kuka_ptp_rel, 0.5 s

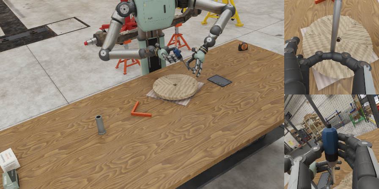R joints 21 39 -63 123 33 -18 145, 567 -18 1038, 85 50 13, 50 -72 -47, 25, tips 0 -23 145, 23 20 147, 0 19 146, -23 19 146. L joints 68 54 -85 106 -35 7 152, 549 67 898, 20 -75 -63, -97 -26 0, 0, tips 0 8 128, 23 -78 145, 0 -3 130, -23 -78 145. Torso joints 724. Base. Camera 2112 -591 1801, -83 17 -53, 27 96 -11

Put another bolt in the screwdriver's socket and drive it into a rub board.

R: GRIP(10.1)
L: PTP_REL {A1 -0.74, A2 0.33, A3 -0.18, A4 -0.26, A5 0.53, A6 0.17, A7 -0.86}
L: GRIP(6.3)
L: SET_thumb({thumb_x 0.0, thumb_y 8.1, thumb_z 3.3})
L: SET_index({index_x 0.0, index_y -23.1, index_z -14.8})
L: SET_middle({middle_x 0.0, middle_y -14.0, middle_z 4.2})
L: SET_ring({ring_x 0.0, ring_y -23.7, ring_z -15.2})
